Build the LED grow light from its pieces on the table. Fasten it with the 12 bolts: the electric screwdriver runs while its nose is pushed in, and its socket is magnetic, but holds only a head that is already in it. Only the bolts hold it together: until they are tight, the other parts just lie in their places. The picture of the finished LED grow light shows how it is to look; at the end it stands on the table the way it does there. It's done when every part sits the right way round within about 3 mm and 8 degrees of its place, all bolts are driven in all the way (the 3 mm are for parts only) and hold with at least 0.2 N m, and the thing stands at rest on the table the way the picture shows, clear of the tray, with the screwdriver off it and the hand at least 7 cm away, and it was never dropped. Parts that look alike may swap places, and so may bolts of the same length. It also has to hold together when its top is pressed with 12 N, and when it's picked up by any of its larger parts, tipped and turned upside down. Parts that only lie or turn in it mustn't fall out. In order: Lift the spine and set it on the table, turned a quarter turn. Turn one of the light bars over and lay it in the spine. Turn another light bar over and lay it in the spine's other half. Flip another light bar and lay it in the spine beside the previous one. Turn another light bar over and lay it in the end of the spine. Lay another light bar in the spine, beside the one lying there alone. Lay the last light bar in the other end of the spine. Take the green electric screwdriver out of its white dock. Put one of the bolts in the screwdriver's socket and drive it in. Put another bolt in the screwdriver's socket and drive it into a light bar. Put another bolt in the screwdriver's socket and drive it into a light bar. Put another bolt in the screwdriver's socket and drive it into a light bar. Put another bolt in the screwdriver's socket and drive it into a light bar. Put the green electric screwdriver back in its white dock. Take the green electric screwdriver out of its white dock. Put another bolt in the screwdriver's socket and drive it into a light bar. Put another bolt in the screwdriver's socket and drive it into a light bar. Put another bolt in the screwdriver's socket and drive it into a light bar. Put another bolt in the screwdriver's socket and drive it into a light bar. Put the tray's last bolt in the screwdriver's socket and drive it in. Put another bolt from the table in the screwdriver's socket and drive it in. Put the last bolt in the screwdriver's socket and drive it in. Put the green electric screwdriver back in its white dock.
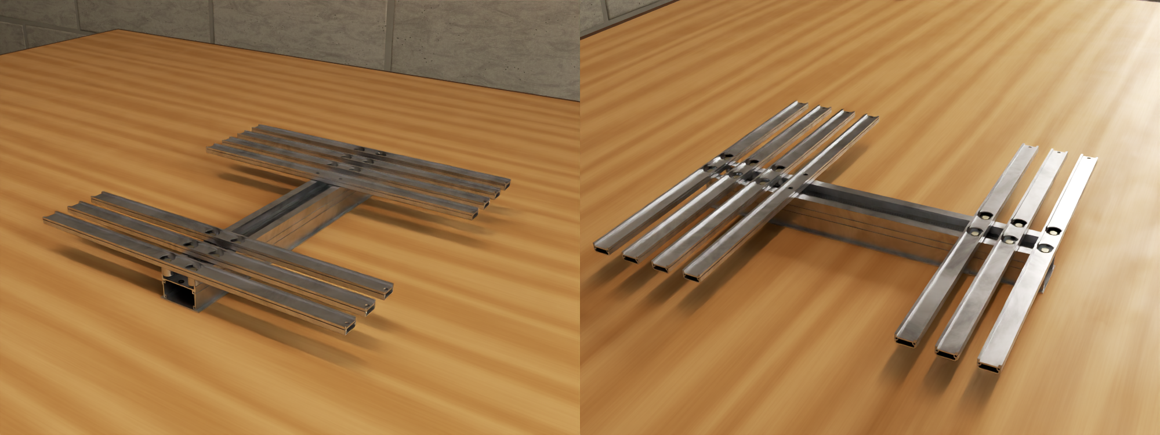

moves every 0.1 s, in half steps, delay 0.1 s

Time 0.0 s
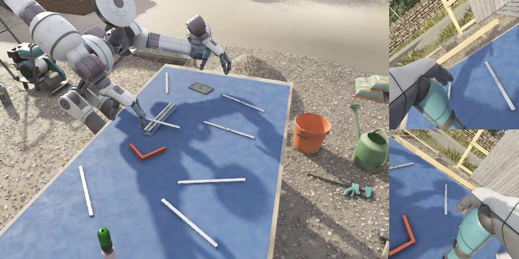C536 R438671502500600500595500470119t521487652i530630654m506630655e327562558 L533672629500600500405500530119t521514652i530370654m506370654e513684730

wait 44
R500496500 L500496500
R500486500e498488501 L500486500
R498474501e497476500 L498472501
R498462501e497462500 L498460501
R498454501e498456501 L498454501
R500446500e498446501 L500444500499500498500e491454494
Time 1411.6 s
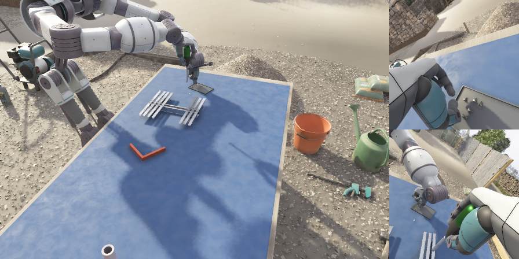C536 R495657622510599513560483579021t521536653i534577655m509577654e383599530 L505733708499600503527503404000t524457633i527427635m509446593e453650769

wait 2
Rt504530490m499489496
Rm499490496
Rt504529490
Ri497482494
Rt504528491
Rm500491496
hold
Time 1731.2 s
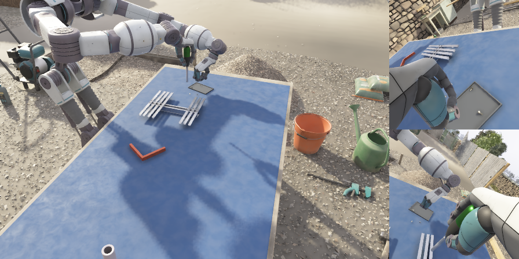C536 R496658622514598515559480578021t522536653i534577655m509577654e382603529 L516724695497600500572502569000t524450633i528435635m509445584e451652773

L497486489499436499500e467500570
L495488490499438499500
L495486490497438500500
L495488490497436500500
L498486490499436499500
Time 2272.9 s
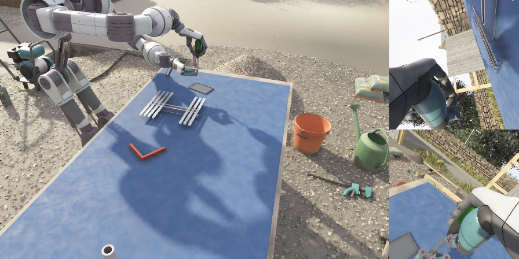C536 R510667675519598495596480482020t522537653i534576654m510579654e426600578 L511699674598518496499527596000t524451633i528436635m509445584e396694797

R499496499
R499492499500500500500e499490501
R499488499
R500482500
R499478501
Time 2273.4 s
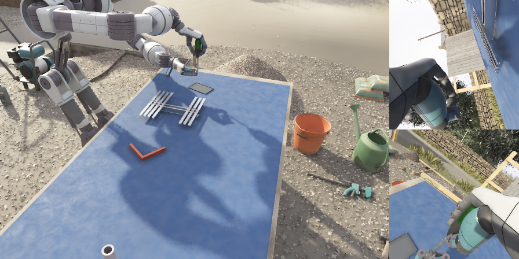C536 R510665675519598495596480482020t522537653i534576654m510579654e425598578 L512699673598518496499527596000t524451633i528436635m509445584e396694797

R500470500
R500472500
R500482500
R500490500
hold
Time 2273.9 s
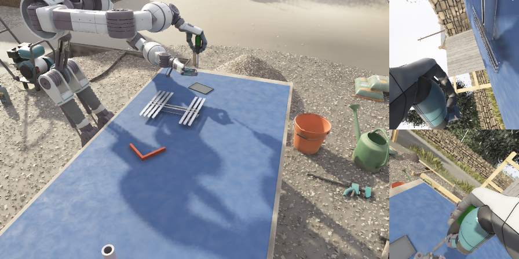C536 R510660675519598495596480482020t522537653i534576654m510579654e425596578 L511699673598518496499527596000t524451633i528436635m509445584e396694797

hold
L500500500
hold
hold
Lt501497499
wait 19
R500500500
R500504500
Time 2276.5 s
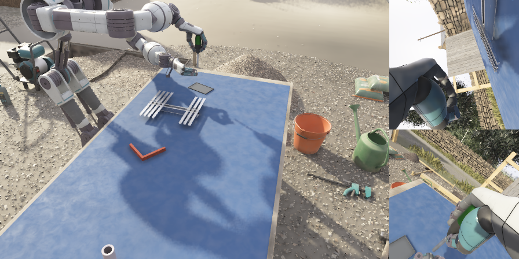C536 R510660675519598495596480482020t522537653i534576654m510579654e425596578 L511699673598518496499527596000t524451633i528436635m509445584e396694797

R499510499e501500501
R497518500
R497522500
R499520499
R500514497
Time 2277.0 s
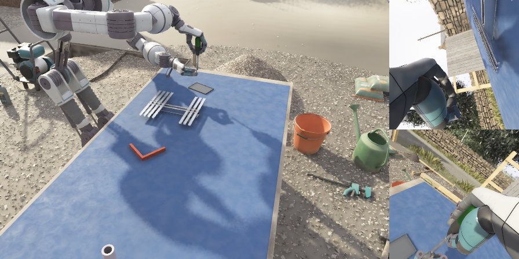C536 R510665675519598495596480482020t522537653i534576654m510579654e425599578 L512699674598518496499527596000t524451633i528436635m509445584e396694797

R500508500
R499504501
hold
hold
hold
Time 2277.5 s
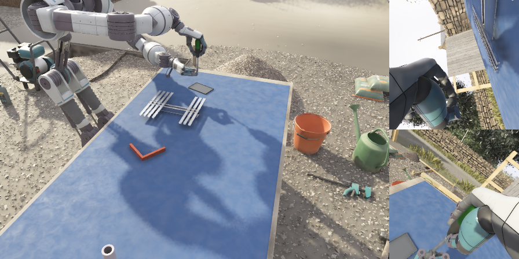C536 R510666675519598495596480482020t522537653i534576654m510579654e425600578 L511699673598518496499527596000t524451633i528436635m509445584e396694797

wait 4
Rt501528490
hold
R500500500
hold
R501500499
hold
Li500503498
R500500500
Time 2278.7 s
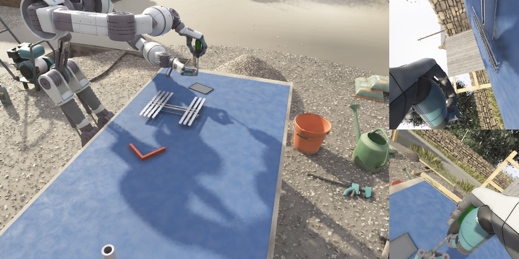C536 R510667675519598495596480482020t522537653i534576654m510579654e425600578 L511699673598518496499527596000t524451633i528436635m509445584e396694797

hold
hold
R499500499
hold
R500500500
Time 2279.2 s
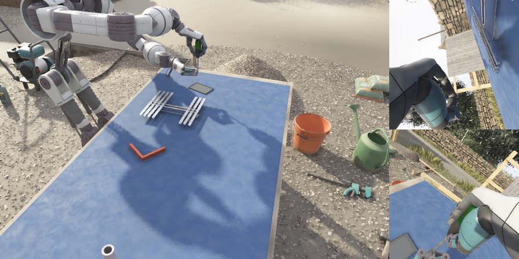C536 R510667674519598495596480482020t522537653i534576654m510579654e425600578 L511699673598518496499527596000t524451634i528436635m509445584e396694797

R499496501
R499496501
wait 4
R500498500
hold
hold
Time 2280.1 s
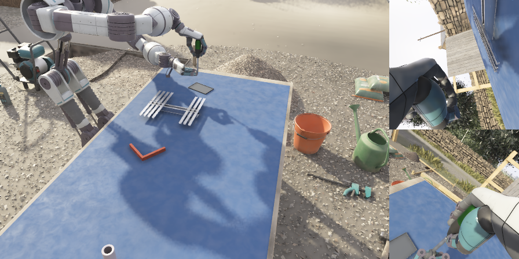C536 R510667674519598495596480482020t522537653i534576654m510579654e425600578 L511699673598518496499527596000t524451634i528436635m509445584e396694797

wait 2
R500500500
R499500499501490501500
R499500499501478501500
R498498496500470500500
R497498497500468500500
R497498497500468500500e481496465
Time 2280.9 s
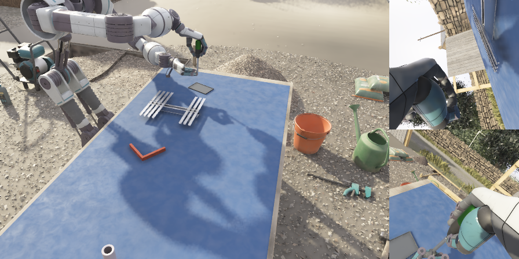C536 R510667674519598498598481499020t522537653i534576654m510579654e423601572 L511699673598518496499527596000t524451634i528436635m509445584e396694797

R497500500500466500500
R499498499500466500500
R497500497501466501500e482496469
R498498496503468500500 L500498500
R498498496503468500500
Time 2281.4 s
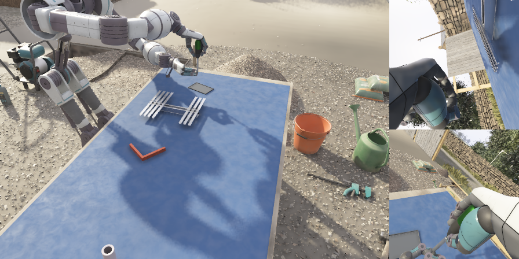C536 R510667674519598503595481525020t522537653i534576654m510579654e418600565 L511699673598518496499527596000t524451634i528436635m509445584e396694797

R498498496501468501500e485488481
R499500499500466503500
R499500499501466501500
R500502497501466501500
R498498496501468501500 Lt500496498m500500499
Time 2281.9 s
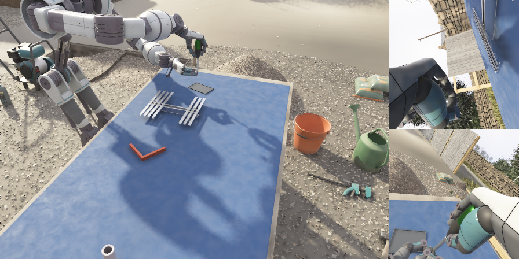C536 R510668674518598508584481550020t522537653i534576654m510579654e415597561 L511699674598518496499527596000t525451634i528436635m509445584e396694797

R500498497500468500500e497476497 Lm500500498
R500500497500468500500 Lt501495498i501504498m500500497
R499500499500466503500 Lt500496498i500502499
R500498497500466503500 Lt500497498m500499500
R500500497500468503500 Lm500500501
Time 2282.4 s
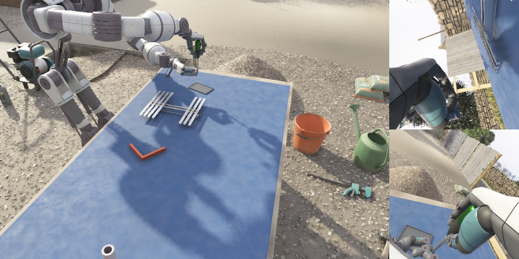C536 R510667674514598513564481574020t522537653i534576654m510579654e415596560 L511699674598518496499527596000t524451634i528436635m509445582e396694797

R500502497499468501500 Lm500500502
R501500499500468500500
R501500499500466500500e506552508 Lt501496498
R500500497500466503500 Li501503498m500500499
R499498499500466503500 Lt501495497i501504498m500500498
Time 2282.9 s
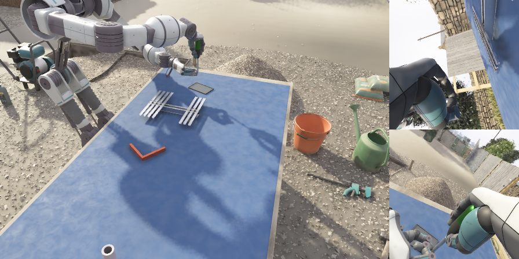C536 R510667673510598517540481589020t522537653i534576654m510579654e416609561 L512699673598518496499527596000t524451634i528436635m509445583e396694797

R499502499500468500500 Lt501494497i501505498m500499497
R501500499500468500500 Lt500496498i500503499m500500499
R503500500499468501500 L500498500m500500501
R503500500499468501500e521518536 Lm500501502
R503500500499468501500 L500500500m500500502
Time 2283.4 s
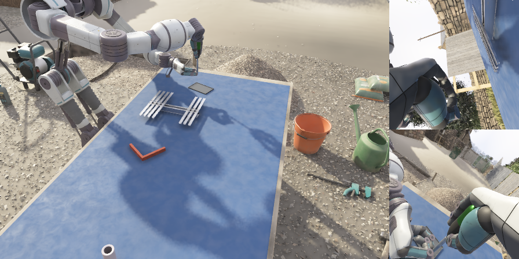C536 R509667673505598519516480597020t522537653i534576654m510579654e419618568 L511699673598518496499527596000t524451634i528436635m509445582e396694797

R501500499500468500500
R500500500500468500500 Lm500500501
R500500500499468501500e524502545
R503498500497468500500
R503498500497476500500
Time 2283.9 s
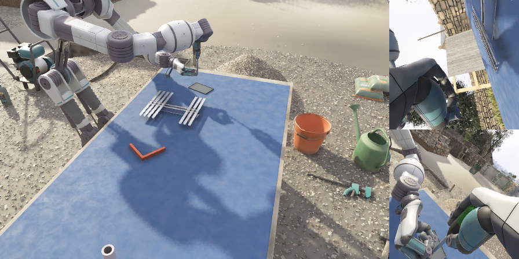C536 R510667673499598520488480597020t522537653i534576654m510579654e424620577 L511699673598518496499527596000t524451634i528436635m509445583e396694797

R501498501
R500496500
R499492499
R499490499
R499486501
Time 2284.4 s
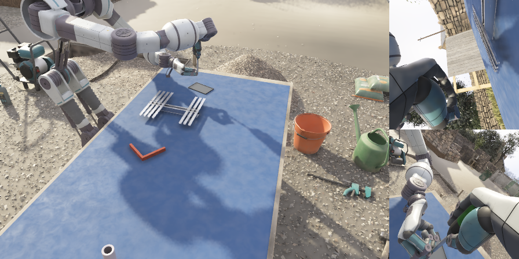C536 R510667673498598519481481596020t522537653i534576654m510579654e426620580 L512699673598518496499527596000t524451634i528436635m509445584e396694797

R500480503
R500472500
R501472499
R501476499e500484500
R500486500
